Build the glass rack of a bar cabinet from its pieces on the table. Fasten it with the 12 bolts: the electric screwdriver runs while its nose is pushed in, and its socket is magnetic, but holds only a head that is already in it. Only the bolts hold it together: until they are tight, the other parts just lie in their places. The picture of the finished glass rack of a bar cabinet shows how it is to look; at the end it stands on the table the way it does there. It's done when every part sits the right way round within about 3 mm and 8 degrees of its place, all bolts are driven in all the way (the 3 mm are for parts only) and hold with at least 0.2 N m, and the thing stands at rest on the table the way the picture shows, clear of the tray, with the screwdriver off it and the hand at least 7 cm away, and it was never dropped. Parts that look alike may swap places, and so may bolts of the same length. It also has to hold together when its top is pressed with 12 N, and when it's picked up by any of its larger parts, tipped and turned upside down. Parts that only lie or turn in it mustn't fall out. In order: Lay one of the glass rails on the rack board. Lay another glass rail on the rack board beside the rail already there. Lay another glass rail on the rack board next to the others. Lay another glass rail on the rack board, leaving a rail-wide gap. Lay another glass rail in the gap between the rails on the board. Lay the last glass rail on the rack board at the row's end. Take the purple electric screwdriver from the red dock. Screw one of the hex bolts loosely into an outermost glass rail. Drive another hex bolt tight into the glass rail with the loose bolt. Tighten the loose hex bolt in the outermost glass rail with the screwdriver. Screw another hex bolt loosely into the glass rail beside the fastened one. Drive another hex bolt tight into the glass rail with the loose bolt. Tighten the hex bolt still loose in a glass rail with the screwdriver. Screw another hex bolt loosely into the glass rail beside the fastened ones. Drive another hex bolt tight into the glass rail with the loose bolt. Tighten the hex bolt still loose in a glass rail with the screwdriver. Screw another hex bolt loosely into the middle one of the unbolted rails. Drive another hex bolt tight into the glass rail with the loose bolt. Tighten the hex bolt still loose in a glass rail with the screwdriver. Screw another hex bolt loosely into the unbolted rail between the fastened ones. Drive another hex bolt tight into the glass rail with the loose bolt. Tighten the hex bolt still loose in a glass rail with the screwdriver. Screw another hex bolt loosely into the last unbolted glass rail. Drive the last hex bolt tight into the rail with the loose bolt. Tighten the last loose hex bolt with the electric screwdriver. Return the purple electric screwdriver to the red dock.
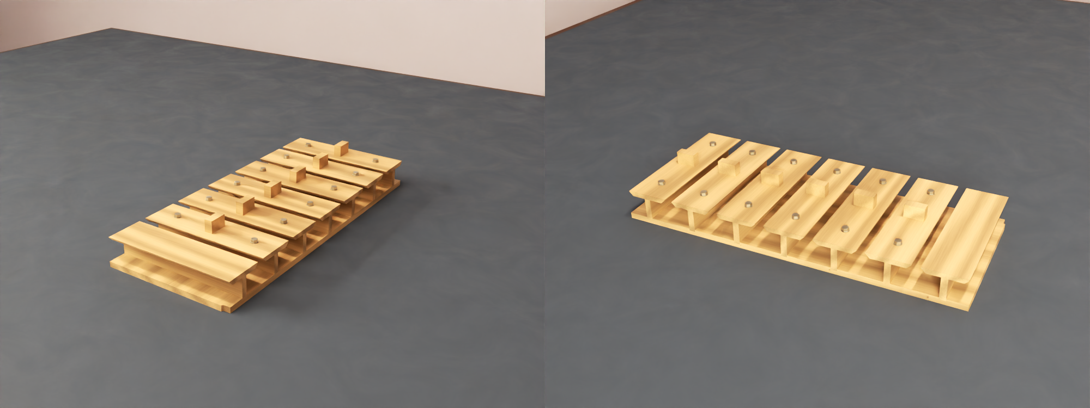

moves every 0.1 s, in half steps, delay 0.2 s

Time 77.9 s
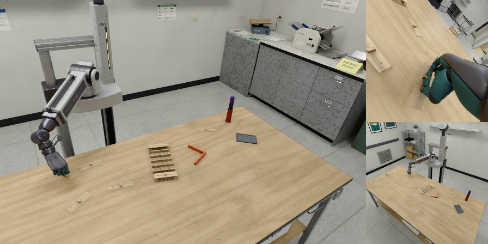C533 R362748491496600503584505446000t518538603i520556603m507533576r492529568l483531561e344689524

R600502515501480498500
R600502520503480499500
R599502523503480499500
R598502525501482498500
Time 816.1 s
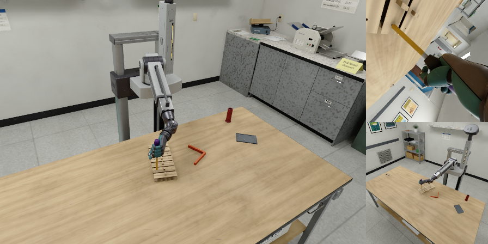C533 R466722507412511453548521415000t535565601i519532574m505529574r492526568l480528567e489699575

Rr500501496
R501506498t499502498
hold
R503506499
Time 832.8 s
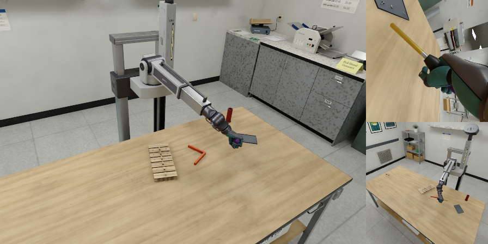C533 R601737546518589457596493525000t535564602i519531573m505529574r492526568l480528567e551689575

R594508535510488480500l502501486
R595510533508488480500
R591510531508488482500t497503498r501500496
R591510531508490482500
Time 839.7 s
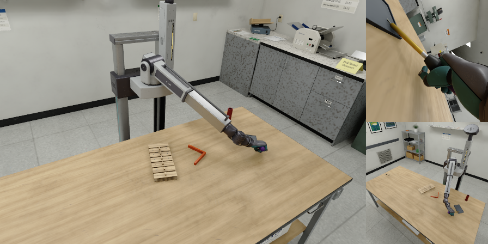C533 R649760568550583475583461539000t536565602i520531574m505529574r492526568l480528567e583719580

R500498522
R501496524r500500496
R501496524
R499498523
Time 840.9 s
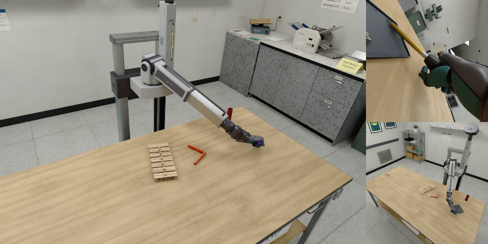C533 R647760580549583472585461534000t536565602i519532573m505529574r492526568l480528567e580719594

hold
Rt498503498
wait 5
Rt498502498i501498495
Rr500500497
hold
hold
hold
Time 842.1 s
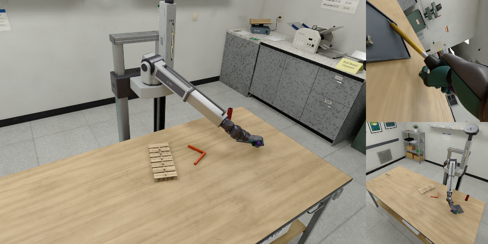C533 R647760580549583472586461533000t536565601i519532574m505529574r492526568l480528567e580719594

Rt499502500
Ri501499495
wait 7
Rt498503498i502500495
hold
hold
Rr499501496
Rt498503499i501499495
hold
hold
hold
Rr500500496
hold
Ri500499495
hold
hold
Rl503501486
hold
Rr501499496
R499500497l502501486
R499502497
R500500500
R499498502
R498498504
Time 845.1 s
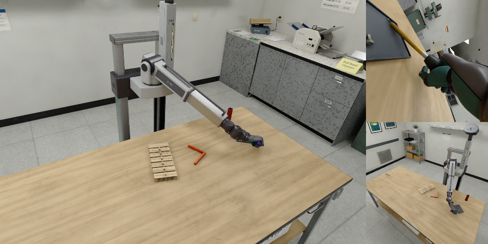C533 R647760580549583472586461533000t536566602i519532573m505529574r492526568l480528567e580719594

R498498504t498502498i501498495r500500497
R498498504
Rr499500497
R499498502
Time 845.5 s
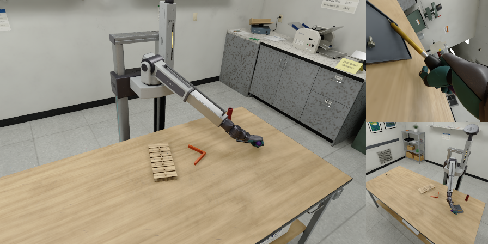C533 R647760581549583472586461533000t536566601i519531573m505529574r492526568l480528567e580719595

Rt499502500
R497500501
hold
R496498500
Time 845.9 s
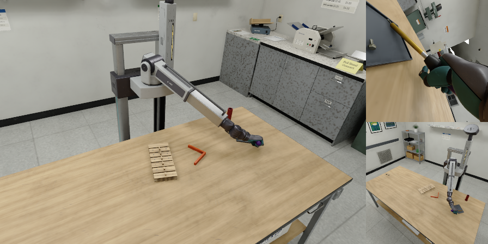C533 R647760581549583472586461533000t536565601i519531573m505529574r491526568l480528567e580719595

hold
R497498501
Ri502499495
hold
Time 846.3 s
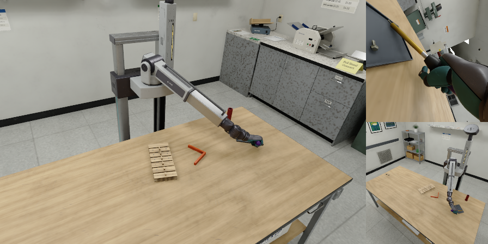C533 R647760581549583472586461533000t536565602i519531573m505529574r491526568l480528567e580719595

Rt498502499
Rt498501500r500500496
hold
Ri501499495l501501487
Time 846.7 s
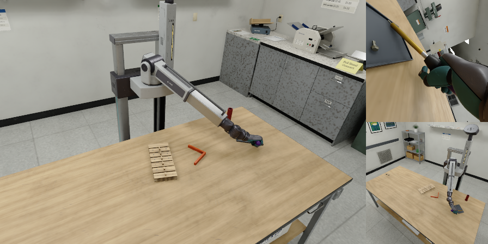C533 R647760581549583472586461533000t536565602i520531574m505529574r491526568l480528567e580719595

Rt498501499
hold
Rl502501486
hold
Ri500500495
Rr501500497
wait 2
Rl502501486
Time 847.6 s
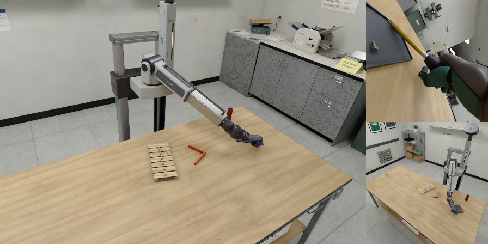C533 R647760582549583473586461533000t536564602i519532573m505529574r492526568l480528567e580719595

Rt498502500
Rt497502500
Rr499500496
hold
Ri501499495
Rt497503499l503501486
hold
Rt497503498
Ri502499495l502501486
hold
Rr500500497
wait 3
R499494497
R498490495
R496476494
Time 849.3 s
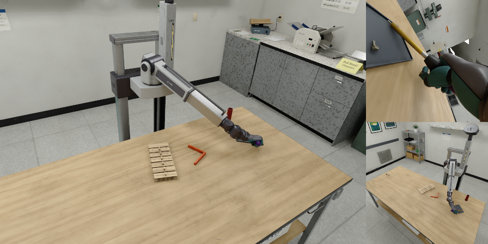C533 R647760582549583473586461533000t534565602i519532573m505529574r491526568l480528567e580719595

R496460494
R485442489497500503500
R464430483496502509500
R442438474495506513500t498503498
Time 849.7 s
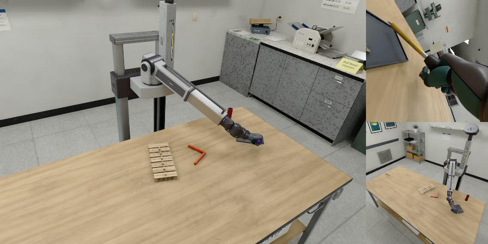C533 R646754580549583472586461534000t534565602i519532574m505529574r491526568l480528567e578712595

R423460466493508517500
R415474460492510520500r501500496
R413478460492512520500
R412476461490512520500i502498495
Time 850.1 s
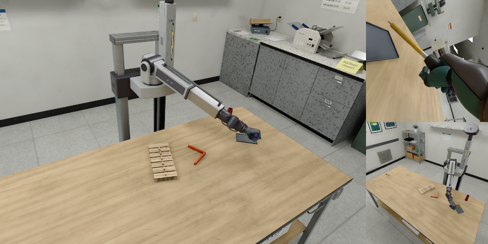C533 R632743574539585465591472531000t535565601i519532574m505529574r492526568l480528567e567699593

R412478461489514521500
R412480461489516521500
R412480461489516521500
R411480463489516521500t497502499r499500496
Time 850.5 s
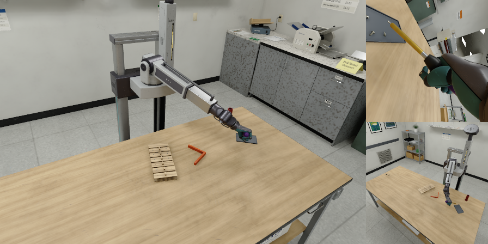C533 R612739565522587455596488524000t535565601i519531574m505529574r492526568l480528567e555690593

R411480463487518521500
R412478461487520521500t498501500
R411478459488522519500t499501500
R413480460486522518500
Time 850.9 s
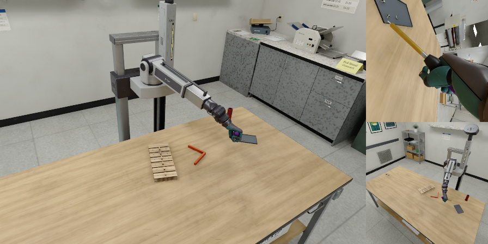C533 R592735557504584446599504512000t535565601i519531574m505529574r492526568l480528567e544684594

R412482461485522520500t499501500l501500485
R413482460483522519500
R413482460484522517500i501499494
R413482460484522517500l502501486
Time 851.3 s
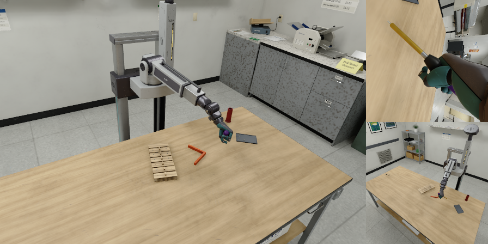C533 R572730548483577438598517495000t536564602i520531574m505529574r491526568l480527567e535680595

R413482460482524516500
R413482460480524516500
R413482460480524516500l502501485
R414482458480524516500i501500495
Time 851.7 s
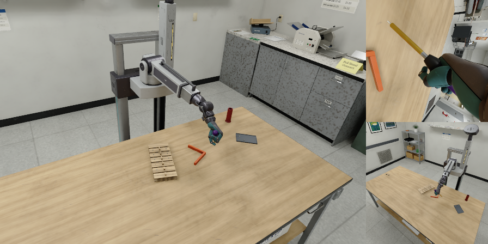C533 R552726539464565433593526476000t536564602i519531574m505529574r491526568l480527567e527679595

R412482457480522516500
R413482460480522516500
R413482460479522515500r501500497l503501485
R415484460479522515500i500499495
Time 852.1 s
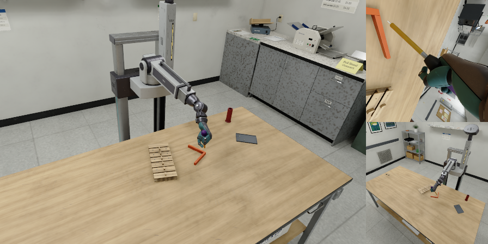C533 R532721530447551432584531456000t536564602i519531574m505529574r491526568l480528567e520680593

R413484460479520515500
R414484458477520514500
R414486458478518512500
R414486458478518512500t498502499r499500497l502501486
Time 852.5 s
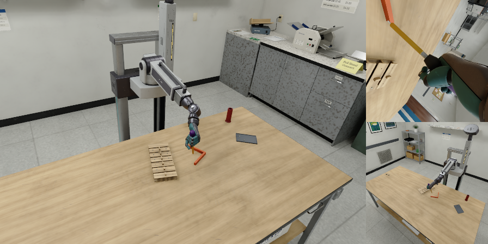C533 R512717521432533435573530439000t536564602i519531573m505529574r492526568l481528567e512684589

R413486460477516514500
R428498466481514514500t497502499
R450518475487510510500
R472526484491504505500t497503499
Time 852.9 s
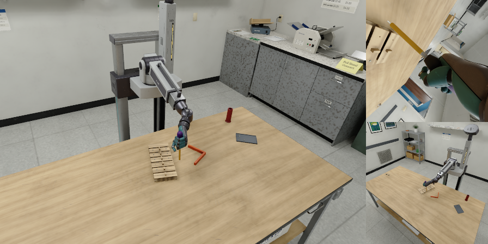C533 R493713512421516440562525425000t536564602i519531573m505529574r492526568l480528567e504689583

R490524494i501499495l502501486
R498516499t498503498
hold
Ri502499495
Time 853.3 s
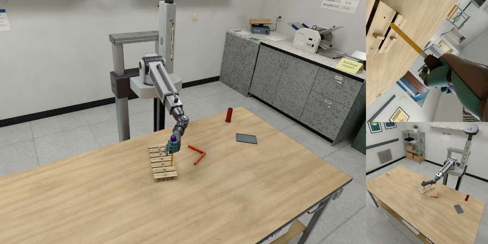C533 R488717510419509442559523422000t535565602i519532573m505529574r492526568l480528567e502695581

R499500497
R499500497503500497500
hold
Rt497503499
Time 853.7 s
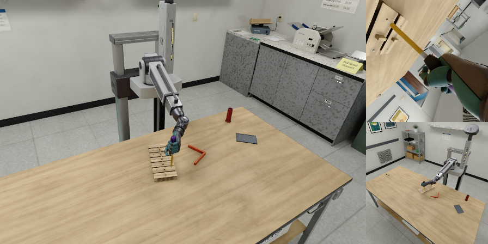C533 R488718510419510442559523422000t535565601i519532573m505529574r491526568l480528567e502695581

hold
hold
Rl501501486
hold
Rr500500497
Rl502501486
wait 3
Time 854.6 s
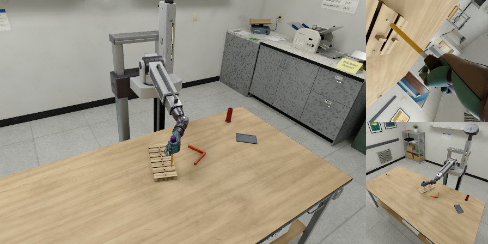C533 R488718510419511442559523422000t535565602i519532574m505529574r492526568l480528567e502695581

hold
Rl502501486
hold
hold
Rt497503498
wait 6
Rt497502499
hold
hold
Rl503501486
hold
hold
Rt498502500l502501486
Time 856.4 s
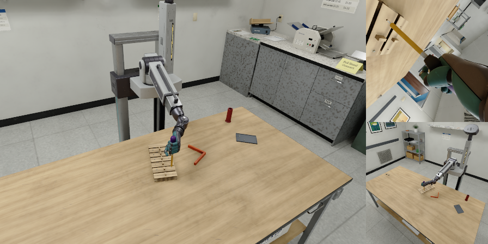C533 R488718510419511442559523422000t534565601i519532573m505529574r492526568l481528567e502695581

hold
hold
Rt498503499
hold
Rt498503498
Rr500499497
hold
hold
Rt499503498
Rl502501487
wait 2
Rr500500497
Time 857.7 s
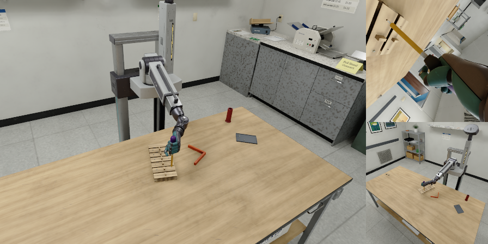C533 R488718510419511442559523422000t536565601i519532573m505529574r492526568l480528567e502695581

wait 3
R501502498
R500504496
R499504497
hold
Ri501499495
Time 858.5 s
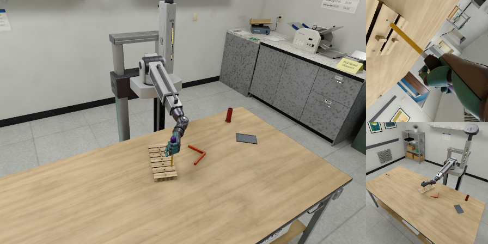C533 R488719509419511442559523422000t536565601i519532573m505529574r492526568l480528567e502696580

Rr500501497
hold
hold
hold
hold
Ri500498495
hold
Rr500500497
hold
Ri501499495l501501487
hold
hold
hold
Rr500499497
Rl502501486
hold
hold
hold
hold
Rr499500496
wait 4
Rr500500497
hold
hold
Ri502500495
hold
Rt499502499
hold
Rl503501486
hold
Ri501499495r500500497
Rl502501486
hold
Ri500499496
hold
hold
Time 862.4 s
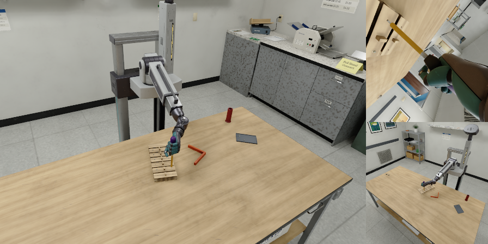C533 R488719510419511442559523422000t536565601i519532574m505529574r492526568l480528567e502696581

hold
hold
R501500498
R501502498t498502499
R502504496i501498495
R502504496l501500486
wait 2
Rl502501486
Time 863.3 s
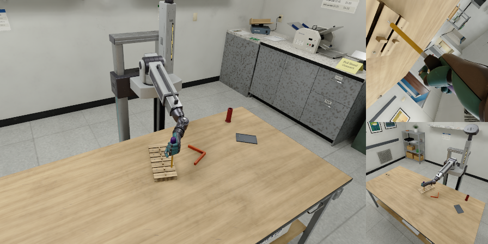C533 R488720509419511442559523422000t536565601i519531573m505529574r492526568l480528567e502696580

hold
hold
hold
Rl502501485
hold
hold
hold
hold
Ri501499496
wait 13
Rl503501485
hold
Ri501500495
Rl502501485
hold
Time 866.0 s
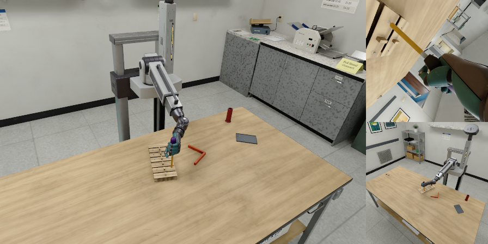C533 R488720509419511442559523422000t536565601i519531574m505529574r492526568l481528567e502696580

hold
hold
hold
Ri501499496
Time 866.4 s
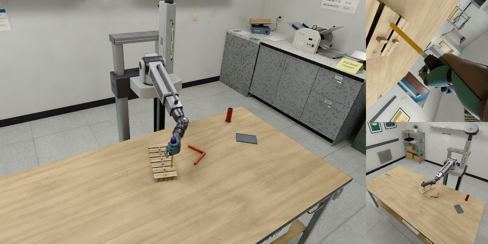C533 R488720509419511442559523422000t536565601i519532573m505529574r492526568l480528567e502696580

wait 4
Rr501501497
hold
hold
Rr500500497
Rl501501486
Rr499500497
Ri501498496
R500500500
R499502502
hold
R498504499l502501486
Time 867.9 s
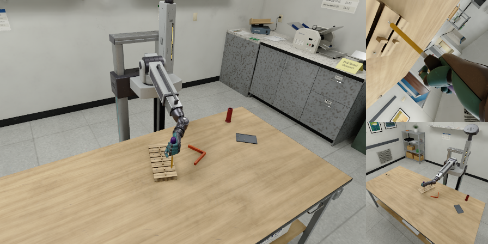C533 R488720509419511442559523422000t536565602i519531574m505529574r492526568l480528567e502697580

Rr500499497
R501502498t498501500
R501502498
R500504500t497502500
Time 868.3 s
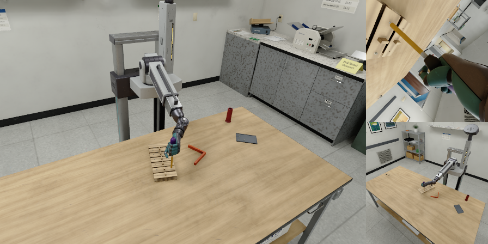C533 R488721509419511442559523422000t536565602i519531574m505529574r492526568l480528567e502697580

Ri500499495
Rt498502499l502501485
Rt499501499
R501500498500500500500
Ri501499495
Rt498502499r500500497
hold
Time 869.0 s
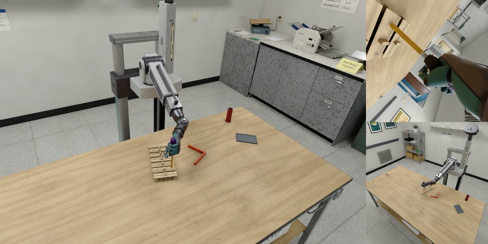C533 R488721510419511442559523422000t535564602i519532573m505529574r492526568l480528567e502697580

Ri501500495
hold
Rt498503499
Rl503501485
Rt497503498i502499495
hold
hold
hold
Rr500501497l502501486
hold
hold
hold
Rt497502500
hold
hold
Rr500500496
hold
hold
Rt497503498
hold
Rr500499497
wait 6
Rl501501486
Rt496503499
hold
Rt497503499l502501486
hold
Rr500500497
Rt498503498
hold
Rl502501486
hold
Rt498503498
R498502499
R498504499i501498495r499501497l503501486
R501506498
R501508498
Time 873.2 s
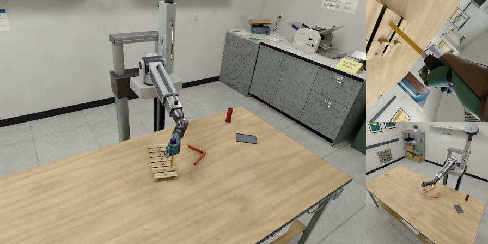C533 R488721510419511442559523422000t535566601i519532574m505529574r492526568l480528567e502697580

R501508498t499501500l502501486
R501508498t499500500
Ri501499495r500500497
Rt499501500
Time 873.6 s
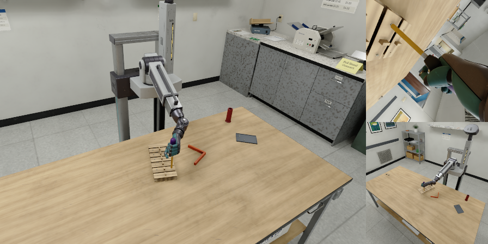C533 R488722510419511442559523422000t535565602i519531574m505529574r491526568l480528567e502698580

Rr501500496
R501506498
hold
hold
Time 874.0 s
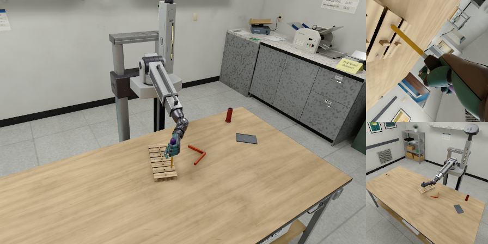C533 R488722510419512442559523422000t536564602i519531574m505529574r491526568l480527567e502698580

hold
R500506500
hold
R501506498r500499497
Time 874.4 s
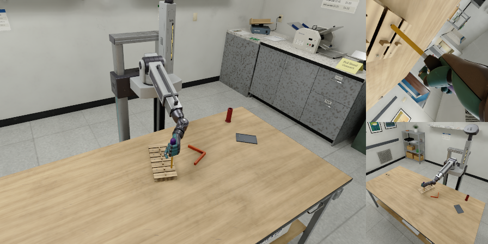C533 R488722510419512442559523422000t536564603i519531574m505529574r492526568l480527567e502698580

hold
R501506498i501500495
hold
hold
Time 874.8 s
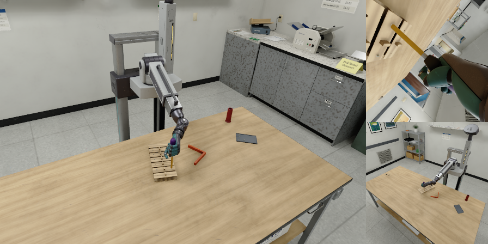C533 R488722510419512442559523422000t536564603i519531574m505529574r492526568l480527567e502698580

R501506498
hold
Rt498502499
R501506498
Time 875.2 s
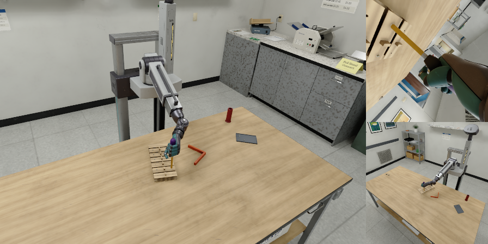C533 R488722510419512442559523422000t536564602i519531574m505529574r492526568l480527567e502698580

R501508498
Rt497503499r501500497
Rt497503498
hold
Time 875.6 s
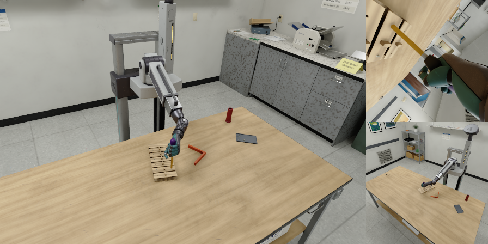C533 R488723509419512442559523422000t536564602i519531574m505529574r492526568l480527567e502699580

hold
hold
R501508498i502499495
Rr500500497
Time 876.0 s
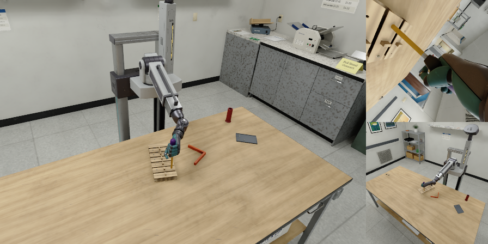C533 R488723509419512442559523423000t535565602i519532574m505529574r492526568l480527567e502699580

Rt497503499
hold
hold
hold
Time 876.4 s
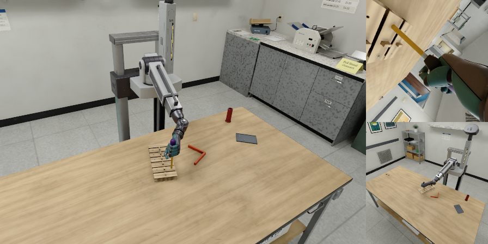C533 R488723509419512442559523423000t535565602i519532574m505529574r492526568l480527567e502699580

Rr499501496
hold
R500508500
hold
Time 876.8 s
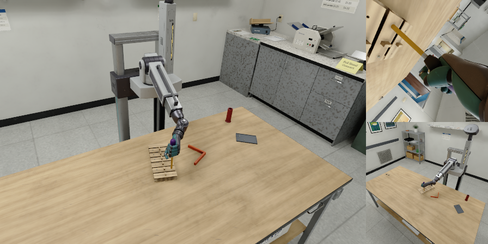C533 R488723509419512442559523423000t535565602i519532574m505529574r491526569l480528567e502699580

Rt498502499
Rt499500500r501499496
Ri501499494
Rt499500500
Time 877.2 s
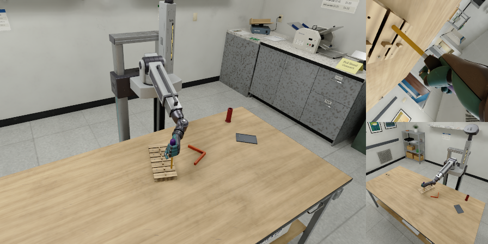C533 R488723510419512442559523423000t535565602i519532574m505529574r491527569l480528567e502699580

Rt499501500
hold
hold
hold
